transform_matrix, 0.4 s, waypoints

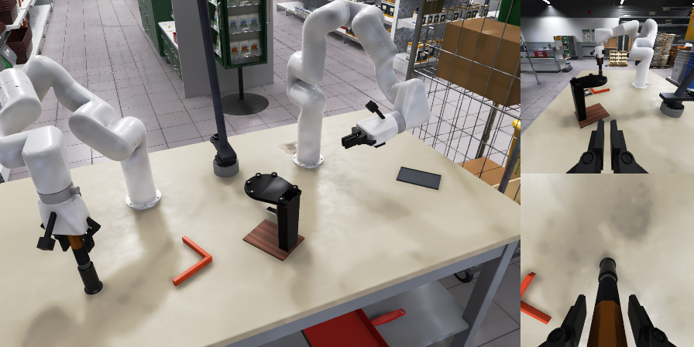R 421 -512 171, 0 0 -100, -45 -89 0, 54. L 354 319 242, -1 -98 -18, -100 0 0, 8. Camera 1282 -328 856, -78 29 -55, 36 93 -3
right matrix: 0.892 -0.452 -0.001 0.421 -0.452 -0.892 0.003 -0.512 -0.003 -0.002 -1.000 0.171; gripper: 0.054
left matrix: 0.002 -1.000 -0.005 0.354 -0.183 0.005 -0.983 0.319 0.983 0.003 -0.183 0.242; gripper: 0.008

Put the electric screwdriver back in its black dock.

right matrix: 0.894 -0.449 0.010 0.422 -0.449 -0.894 0.002 -0.513 0.008 -0.006 -1.000 0.180
left matrix: -0.003 -1.000 -0.002 0.354 -0.178 0.003 -0.984 0.319 0.984 -0.003 -0.178 0.242; gripper: 0.009
